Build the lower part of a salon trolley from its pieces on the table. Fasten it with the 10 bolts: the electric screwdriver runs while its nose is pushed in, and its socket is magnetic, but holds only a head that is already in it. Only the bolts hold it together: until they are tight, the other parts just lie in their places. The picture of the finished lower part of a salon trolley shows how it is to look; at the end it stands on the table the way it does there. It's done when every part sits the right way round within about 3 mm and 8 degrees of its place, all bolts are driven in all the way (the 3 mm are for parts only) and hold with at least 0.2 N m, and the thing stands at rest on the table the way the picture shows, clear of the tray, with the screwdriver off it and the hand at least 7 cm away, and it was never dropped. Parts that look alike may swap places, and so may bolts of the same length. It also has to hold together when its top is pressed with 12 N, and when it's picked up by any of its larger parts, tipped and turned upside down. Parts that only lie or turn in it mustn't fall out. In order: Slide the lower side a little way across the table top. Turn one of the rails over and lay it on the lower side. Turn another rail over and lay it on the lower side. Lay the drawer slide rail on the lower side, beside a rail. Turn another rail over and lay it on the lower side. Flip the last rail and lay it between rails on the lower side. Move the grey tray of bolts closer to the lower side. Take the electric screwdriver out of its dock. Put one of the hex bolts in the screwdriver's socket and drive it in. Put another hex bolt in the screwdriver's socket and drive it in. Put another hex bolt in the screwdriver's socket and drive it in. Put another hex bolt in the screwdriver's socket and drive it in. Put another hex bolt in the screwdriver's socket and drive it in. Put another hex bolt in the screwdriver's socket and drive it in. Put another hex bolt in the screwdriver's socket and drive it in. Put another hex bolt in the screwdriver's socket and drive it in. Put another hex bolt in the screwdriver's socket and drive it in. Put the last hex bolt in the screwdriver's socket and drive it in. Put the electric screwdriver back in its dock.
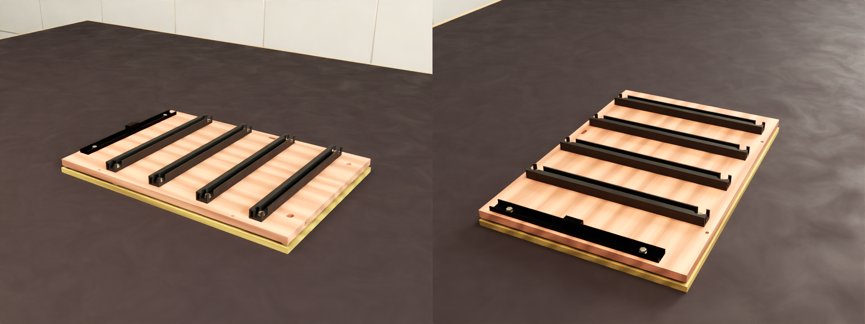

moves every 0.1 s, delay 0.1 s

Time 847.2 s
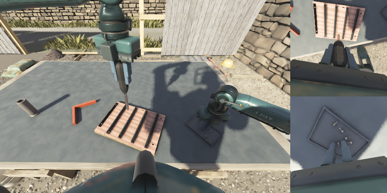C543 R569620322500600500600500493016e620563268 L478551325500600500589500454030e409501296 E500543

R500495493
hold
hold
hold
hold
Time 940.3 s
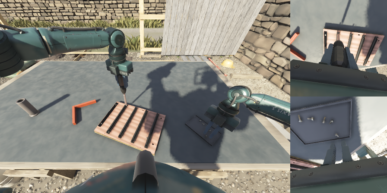C543 R568617312473593475567499426016e623557264 L468583360500600500589500454030e415521307 E500543

hold
hold
hold
hold
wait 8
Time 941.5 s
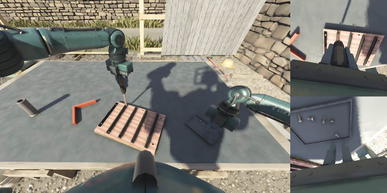C543 R568617312473593475567499426016e623557264 L468583360500600500589500454030e415521307 E500543

hold
hold
hold
hold
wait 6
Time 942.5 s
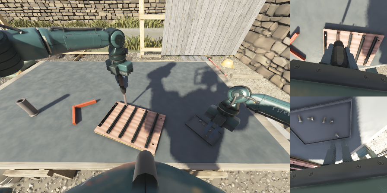C543 R568617312473593475567499426016e623557264 L468583360500600500589500454030e415521307 E500543

hold
hold
hold
hold
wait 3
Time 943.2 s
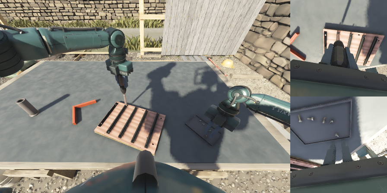C543 R568617312473593475567499426016e623557264 L468583360500600500589500454030e415521307 E500543

hold
hold
hold
hold
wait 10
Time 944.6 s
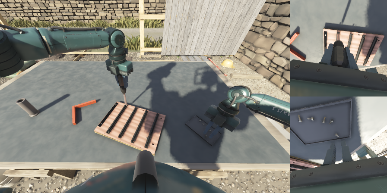C543 R568617312473593475567499426016e623557264 L468583360500600500589500454030e415521307 E500543

hold
hold
hold
hold
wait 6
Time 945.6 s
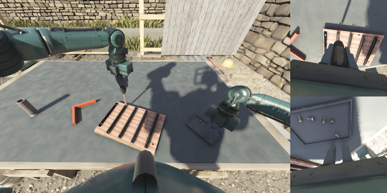C543 R568617312473593475567499426016e623557264 L468583360500600500589500454030e415521307 E500543

hold
hold
hold
hold
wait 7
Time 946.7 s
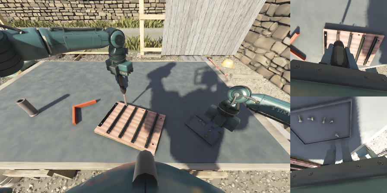C543 R568617312473593475567499426016e623557264 L468583360500600500589500454030e415521307 E500543

hold
hold
hold
hold
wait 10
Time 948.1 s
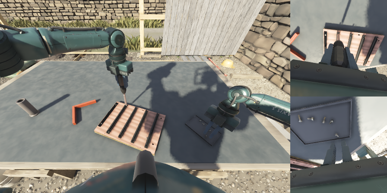C543 R568617312473593475567499426016e623557264 L468583360500600500589500454030e415521307 E500543

hold
hold
hold
hold
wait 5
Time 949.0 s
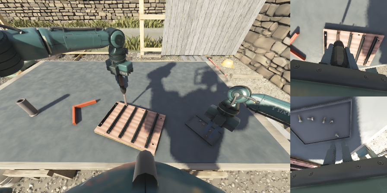C543 R568617312473593475567499426016e623557264 L468583360500600500589500454030e415521307 E500543

hold
hold
hold
hold
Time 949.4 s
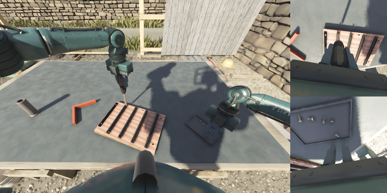C543 R568617312473593475567499426016e623557264 L468583360500600500589500454030e415521307 E500543

hold
hold
hold
hold
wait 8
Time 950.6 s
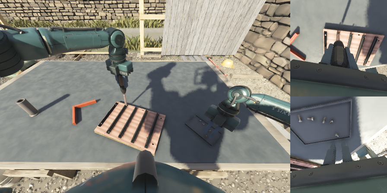C543 R568617312473593475567499426016e623557264 L468583360500600501589500454030e415521307 E500543

hold
hold
hold
hold
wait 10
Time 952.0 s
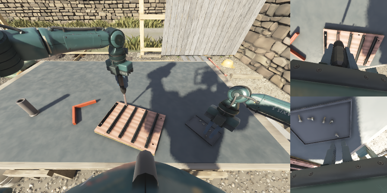C543 R568617312473593475567499426016e623557264 L468583360500600500589500454030e415521307 E500543

hold
hold
hold
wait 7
R501501501501499499496
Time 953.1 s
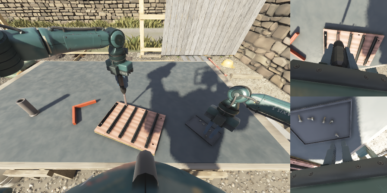C543 R568617312473593475567499426016e623557264 L468583360500600500589500454030e415521307 E500543

R502502502504496497500 L500501500
R502503503508491494500 L500502501
R503504505512487491500 L500503501
R504505506513485489500 L500502500
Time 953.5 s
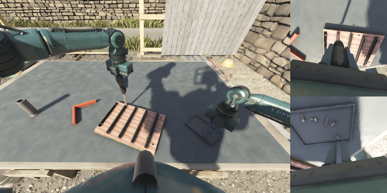C543 R569618313483597482575501434012e623557264 L468584361500600500589500454030e415521308 E500543

R505505506514484489500 L500502499
R504504506513486491500 L500502500
R503503505510489493500
R502503503506493495500
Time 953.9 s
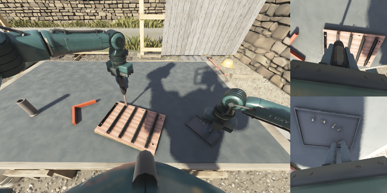C543 R570620316498600497587500450012e623557264 L468585361500600500589500454030e415522308 E500543

R501505501
R500508500
R500510499
R500509499
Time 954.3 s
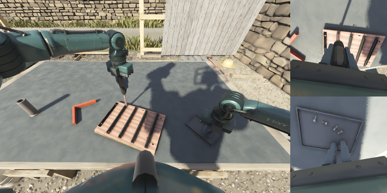C543 R570623316500600500588500453012e623558264 L468585361500600500589500454030e415522308 E500543

R501506500
R500502501500500500495
R500500500
hold
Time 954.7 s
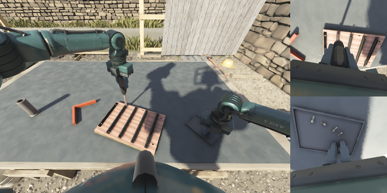C543 R570625316500600499588499453007e623559264 L468585361500600500589500454030e415522308 E500543

R500500500500500500497
hold
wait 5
R502499501
R506498503
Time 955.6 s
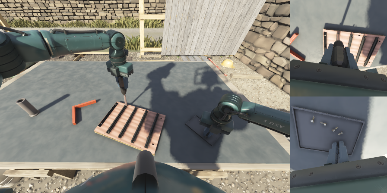C543 R570625316500600499588499453006e623559264 L468585361500600500589500454030e415522308 E500543

R508498504
R508500504
R506501503
hold
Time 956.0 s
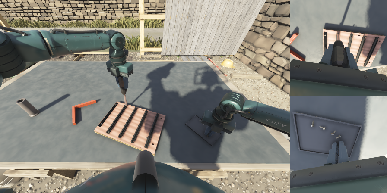C543 R573624318500600499588500453006e623558263 L468585361500600500589500454030e415522308 E500543

R500501500500500500510
hold
hold
hold
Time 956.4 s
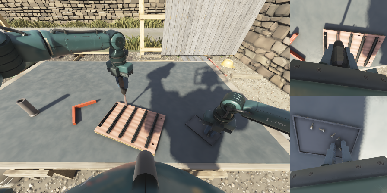C543 R574625318500600499588499453016e623558263 L468585361500600500589500454030e415522308 E500543

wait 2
R500498500
R500494500
R499490497
R496487492
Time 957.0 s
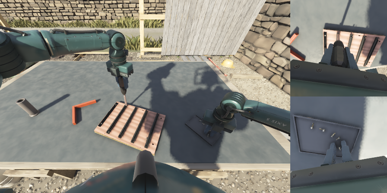C543 R574623318500600499588499453016e624557263 L468585361500600500589500454030e415522308 E500543

R494487489
R494489490
R496494493
hold
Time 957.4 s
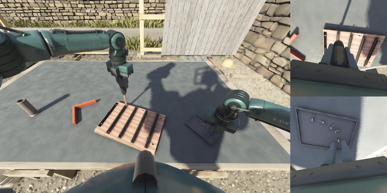C543 R572619314500600500588499453016e624556262 L468585361500600500589500454030e415522308 E500543

R500499499
hold
R500500500
hold
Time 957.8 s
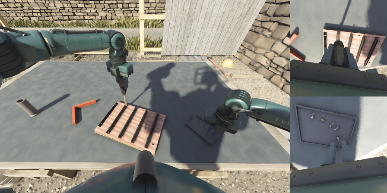C543 R571618313500600499588499453016e625556261 L468585361500600500589500454030e415522308 E500543

hold
hold
hold
hold
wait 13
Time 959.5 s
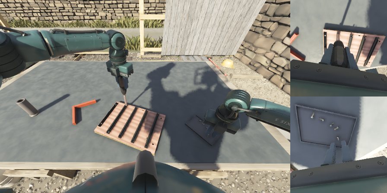C543 R571618313500600499588499453016e625556261 L468585361500600500589500454030e415522308 E500543

hold
hold
hold
hold
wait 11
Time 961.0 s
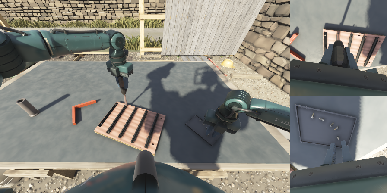C543 R571618313500600499588499453016e625556261 L468585361500600500589500454030e415522308 E500543

hold
hold
hold
hold
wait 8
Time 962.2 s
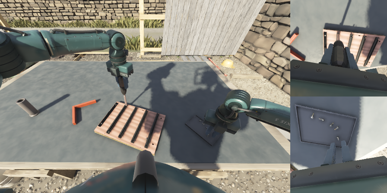C543 R571618313500600499588499453016e625556261 L468585361500600500589500454030e415522308 E500543

hold
hold
hold
hold
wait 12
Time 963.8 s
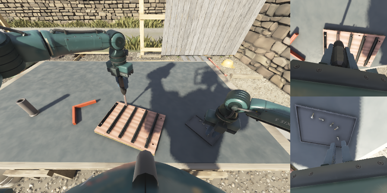C543 R571618313500600499588499453016e625556261 L468585361500600500589500454030e415522308 E500543

hold
hold
hold
hold
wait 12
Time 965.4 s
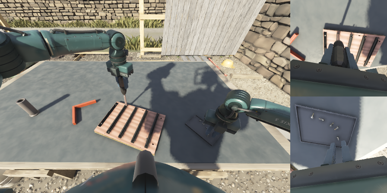C543 R571618313500600499588499453016e625556261 L468585361500600500589500454030e415522308 E500543

hold
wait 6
R500501500501500500493
R500505499501499500500
R500510499
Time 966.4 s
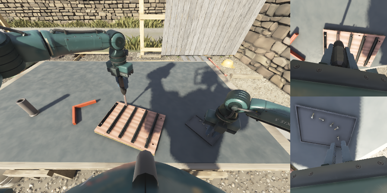C543 R571618314500600500588500453008e625556261 L468585361500600500589500454030e415522308 E500543

R500512499500499500500
R500511500
R500509500e499499502
R500507500
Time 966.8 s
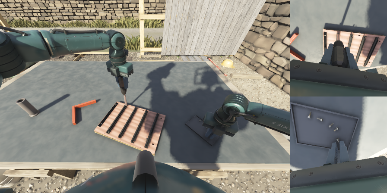C543 R571623313500600500589500454008e624557261 L468585361500600500589500454030e415522308 E500543

R500505500
hold
R500501500
R501500500500500500492
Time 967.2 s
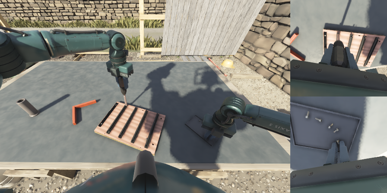C543 R571625313500600500589500454008e624557262 L468585361500600500589500454030e415522308 E500543

hold
hold
hold
hold
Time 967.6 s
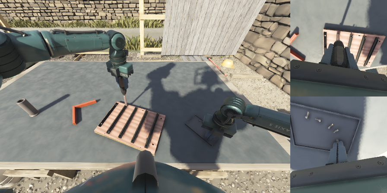C543 R571625313500600500589500454001e624557262 L468585361500600500589500454030e415522308 E500543

hold
hold
hold
hold
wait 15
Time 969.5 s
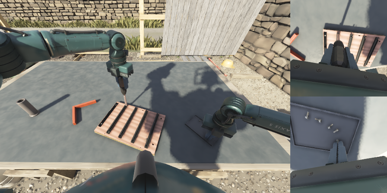C543 R571625313500600500589500454001e624557262 L468585361500600500589500454030e415522308 E500543

hold
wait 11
R500499500 L500500499
R500496500 L500502500
R498491501500499500500 L500503500
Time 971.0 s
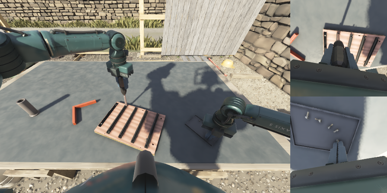C543 R571625313500600500589500454001e624557262 L468586361500600501589500454030e415522308 E500543

R496485502501497501500 L500504500
R491483504503493502500 L500505500
R483484507506487503500 L500506500
R474488512508481504500
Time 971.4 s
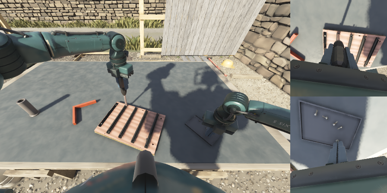C543 R569619315498600503592503460001e624556262 L468586361500600501589500454030e415523308 E500543

R467494515510476505500 L500505500
R464497516512474506500
R463497515513473507500
R463497515513472507500
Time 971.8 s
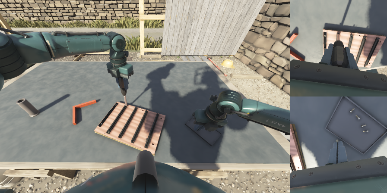C543 R553616321486597518599515500001e622559267 L468587361500600501589500454030e415523308 E500543

R462497516512472507500
R462497515512472507500 L500505500
R461496515513472507500
R462496515513472507500 L500505500
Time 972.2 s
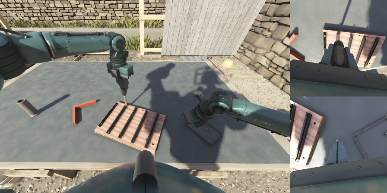C543 R539615327470592525591520538001e619562271 L468587361500600500589500454030e415523308 E500543

R462496514513472507500e489505515
R462496513512472507500
R462495513513472507500
R462495513513472507500
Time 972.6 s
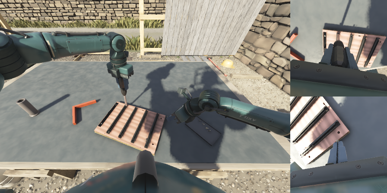C543 R521613333448582524562517577001e612565279 L468587361500600501589500454030e415523308 E500543

R463496513513473506500
R464498512512474506500
R468501511511476506500 L500505500
R475505508509480505500
